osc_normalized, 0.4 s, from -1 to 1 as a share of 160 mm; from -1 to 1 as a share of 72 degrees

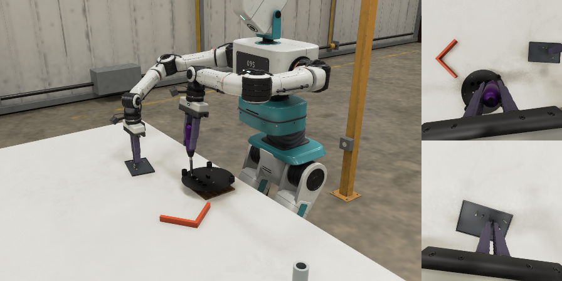R 533 -278 29, -1 1 -100, 0 -100 -1, 8. L 427 5 171, 17 1 -99, 6 -100 0, 33. Base. Camera 1081 1237 751, -48 -79 -38, -85 52 -2

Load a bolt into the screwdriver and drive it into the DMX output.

[0.000, 0.000, 0.000, 0.000, 0.000, 0.000, 0.72, -0.002, 0.000, -0.028, 0.000, 0.000, 0.000, 0.64, 0.000, 0.000, 0.000]
